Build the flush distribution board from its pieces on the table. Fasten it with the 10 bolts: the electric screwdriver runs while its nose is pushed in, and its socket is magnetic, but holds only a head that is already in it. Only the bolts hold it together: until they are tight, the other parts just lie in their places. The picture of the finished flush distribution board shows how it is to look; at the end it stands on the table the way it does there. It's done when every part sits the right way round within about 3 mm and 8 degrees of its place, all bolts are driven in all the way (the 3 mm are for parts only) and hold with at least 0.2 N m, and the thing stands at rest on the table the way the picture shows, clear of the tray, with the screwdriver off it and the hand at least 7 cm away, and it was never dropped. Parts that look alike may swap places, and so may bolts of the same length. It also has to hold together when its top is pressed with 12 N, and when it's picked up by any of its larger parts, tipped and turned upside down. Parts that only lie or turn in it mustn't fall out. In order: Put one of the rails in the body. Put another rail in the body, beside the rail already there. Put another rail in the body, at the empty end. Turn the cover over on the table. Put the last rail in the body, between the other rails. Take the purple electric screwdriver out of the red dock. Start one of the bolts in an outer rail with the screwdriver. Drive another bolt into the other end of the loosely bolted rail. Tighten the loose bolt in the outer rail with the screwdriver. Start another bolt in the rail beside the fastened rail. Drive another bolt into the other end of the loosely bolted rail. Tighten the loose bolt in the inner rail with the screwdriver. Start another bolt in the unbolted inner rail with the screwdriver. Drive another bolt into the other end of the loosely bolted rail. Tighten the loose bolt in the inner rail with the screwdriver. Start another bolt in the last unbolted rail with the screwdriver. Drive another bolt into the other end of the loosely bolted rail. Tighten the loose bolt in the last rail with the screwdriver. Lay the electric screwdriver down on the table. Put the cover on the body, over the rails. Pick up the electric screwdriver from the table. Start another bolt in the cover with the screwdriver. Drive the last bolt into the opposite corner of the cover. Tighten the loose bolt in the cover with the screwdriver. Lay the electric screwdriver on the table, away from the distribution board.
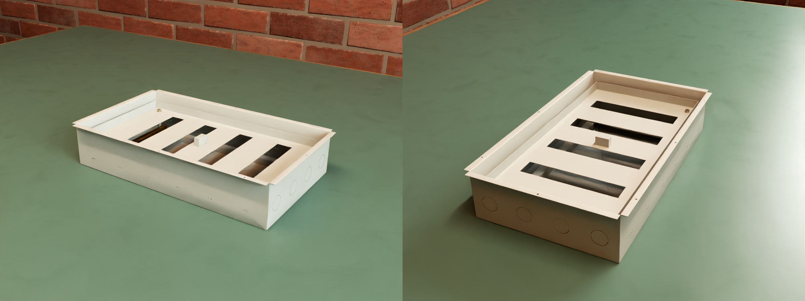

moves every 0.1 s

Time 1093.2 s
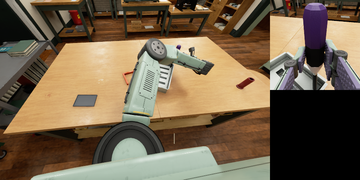C553 R583605413470527592595500531030e518557339 E492554

R499500502
R501500502
R501500502
R502500501
R502500500
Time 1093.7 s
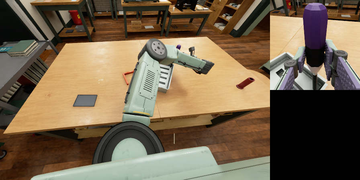C553 R583605414470527591595501531030e519557339 E492554

R501500499
R500500498
R499500498
R498500498
hold
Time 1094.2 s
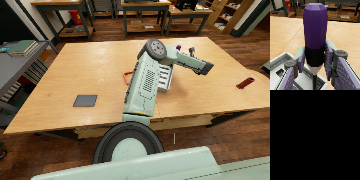C553 R582605413471526592595500531030e518557339 E492554

hold
hold
hold
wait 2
R500501500
R501503501
